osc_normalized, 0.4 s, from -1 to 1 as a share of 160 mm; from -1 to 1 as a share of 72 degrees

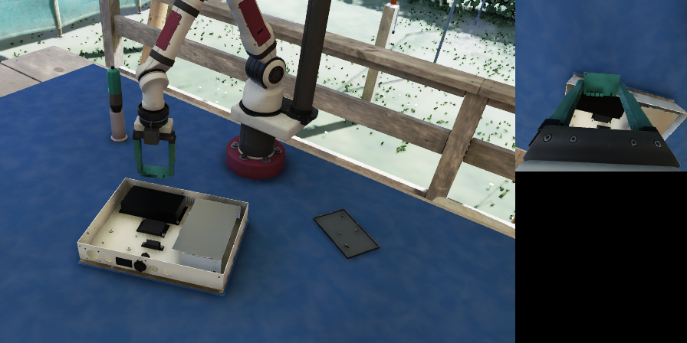R 294 -107 87, -1 -1 -100, -53 85 -1, 65. Camera 969 546 768, -71 -39 -58, -54 84 9

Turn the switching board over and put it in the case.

[0.379, 0.330, 0.000, 0.000, 0.000, -0.120, -0.38]
